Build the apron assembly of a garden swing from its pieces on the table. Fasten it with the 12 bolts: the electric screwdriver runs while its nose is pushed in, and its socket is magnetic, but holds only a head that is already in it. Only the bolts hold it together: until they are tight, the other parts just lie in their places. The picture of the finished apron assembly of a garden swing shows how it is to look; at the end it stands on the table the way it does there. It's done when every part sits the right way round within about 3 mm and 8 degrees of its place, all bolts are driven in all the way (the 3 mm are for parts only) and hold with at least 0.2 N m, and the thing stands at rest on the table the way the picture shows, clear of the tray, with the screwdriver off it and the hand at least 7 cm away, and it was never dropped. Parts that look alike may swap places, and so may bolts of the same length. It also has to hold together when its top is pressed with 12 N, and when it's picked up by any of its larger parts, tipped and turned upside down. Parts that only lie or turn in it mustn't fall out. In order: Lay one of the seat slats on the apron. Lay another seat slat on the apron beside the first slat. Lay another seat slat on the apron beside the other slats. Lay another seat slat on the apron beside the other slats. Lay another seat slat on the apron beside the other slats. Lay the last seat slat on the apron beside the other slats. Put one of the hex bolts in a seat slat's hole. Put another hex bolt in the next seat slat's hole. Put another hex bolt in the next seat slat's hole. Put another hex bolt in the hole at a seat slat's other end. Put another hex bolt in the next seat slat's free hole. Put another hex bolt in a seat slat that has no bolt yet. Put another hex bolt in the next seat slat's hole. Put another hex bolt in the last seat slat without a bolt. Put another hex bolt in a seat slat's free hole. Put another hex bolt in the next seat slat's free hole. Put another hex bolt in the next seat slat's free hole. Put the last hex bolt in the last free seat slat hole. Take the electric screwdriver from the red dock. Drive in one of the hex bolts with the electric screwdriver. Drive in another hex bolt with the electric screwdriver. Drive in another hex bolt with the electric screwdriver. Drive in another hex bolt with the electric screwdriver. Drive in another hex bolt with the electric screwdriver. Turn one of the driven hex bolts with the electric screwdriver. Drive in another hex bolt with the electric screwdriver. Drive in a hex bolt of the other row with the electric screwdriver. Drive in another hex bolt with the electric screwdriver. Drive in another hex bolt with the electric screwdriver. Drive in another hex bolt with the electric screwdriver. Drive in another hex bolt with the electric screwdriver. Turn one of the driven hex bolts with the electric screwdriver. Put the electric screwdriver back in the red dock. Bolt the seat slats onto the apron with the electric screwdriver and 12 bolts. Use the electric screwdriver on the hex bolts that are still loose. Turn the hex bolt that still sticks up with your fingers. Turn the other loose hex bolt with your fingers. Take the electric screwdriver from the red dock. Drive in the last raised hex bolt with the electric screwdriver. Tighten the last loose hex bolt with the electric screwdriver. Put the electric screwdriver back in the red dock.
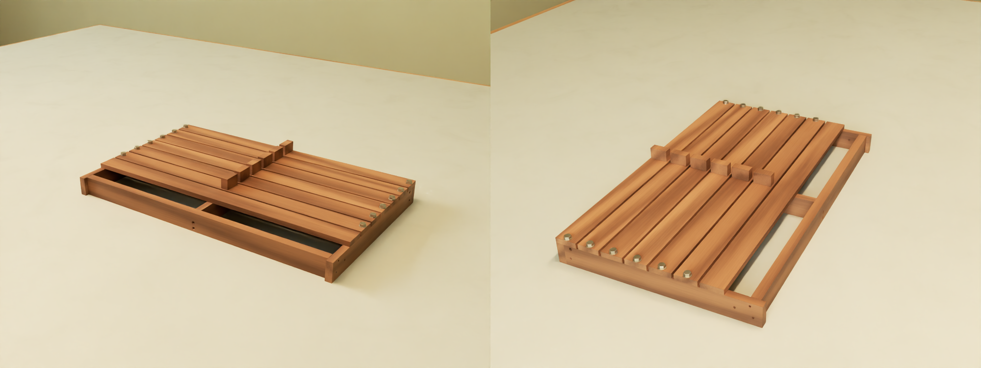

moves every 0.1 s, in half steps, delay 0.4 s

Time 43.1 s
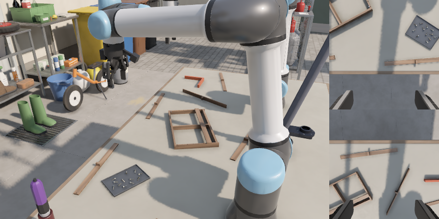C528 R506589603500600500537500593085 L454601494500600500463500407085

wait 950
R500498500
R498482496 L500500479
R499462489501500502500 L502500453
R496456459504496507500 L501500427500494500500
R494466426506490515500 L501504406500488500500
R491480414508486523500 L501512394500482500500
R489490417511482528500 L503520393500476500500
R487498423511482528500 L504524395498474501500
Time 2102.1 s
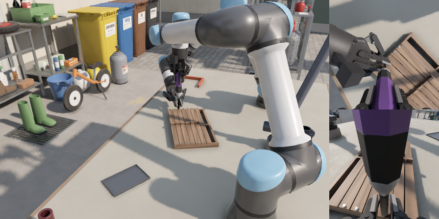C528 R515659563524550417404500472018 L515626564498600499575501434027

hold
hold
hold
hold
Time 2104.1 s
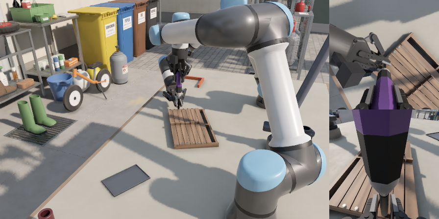C528 R515659563524550417404500472018 L515626564498600499575501434027

hold
hold
hold
hold
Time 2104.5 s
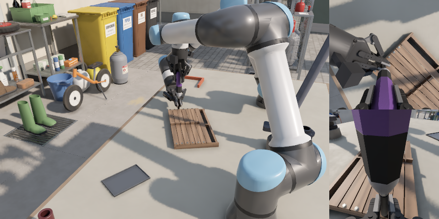C528 R515659563524550417404500472010 L515626564498600499575501434027

hold
hold
hold
hold
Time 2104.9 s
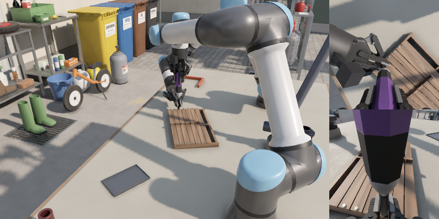C528 R515659563524550417404500472010 L515626564498600499575501434027

hold
hold
hold
hold
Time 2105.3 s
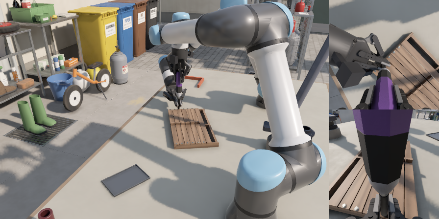C528 R515659563524550417404500472010 L515626564498600499575501434027

hold
hold
hold
hold
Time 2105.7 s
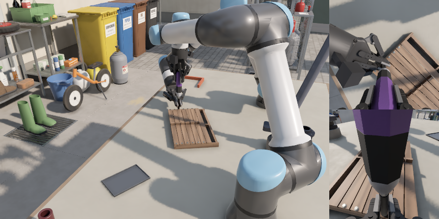C528 R515659563524550417404500472010 L515626564498600499575501434027

hold
hold
hold
hold
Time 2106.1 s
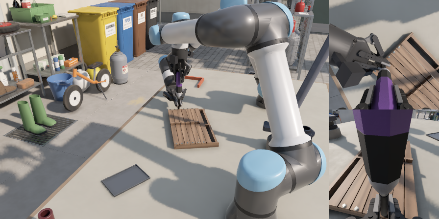C528 R515659563524550417404500472010 L515626564498600499575501434027

hold
hold
hold
hold
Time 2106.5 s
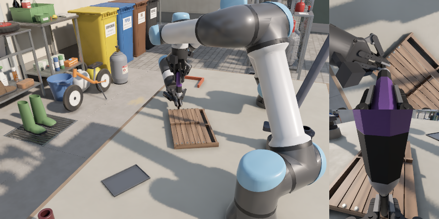C528 R515659563524550417404500472010 L515626564498600499575501434027

hold
hold
hold
hold
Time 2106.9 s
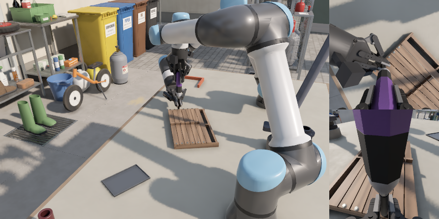C528 R515659563524550417404500472010 L515626564498600499575501434027

hold
hold
hold
hold
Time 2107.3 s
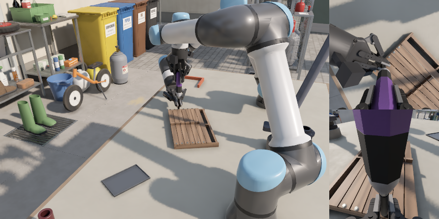C528 R515659563524550417404500472010 L515626564498600499575501434027

hold
hold
hold
hold
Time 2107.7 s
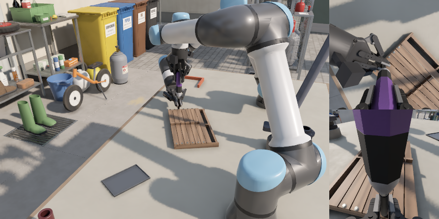C528 R515659563524550417404500472010 L515626564498600499575501434027

hold
hold
hold
hold
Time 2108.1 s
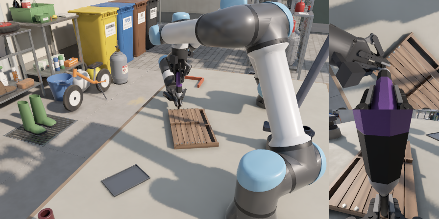C528 R515659563524550417404500472010 L515626564498600499575501434027

hold
hold
hold
hold
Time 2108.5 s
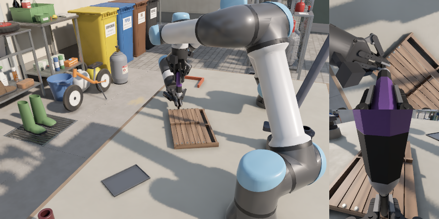C528 R515659563524550417404500472010 L515626564498600499575501434027

hold
hold
hold
hold
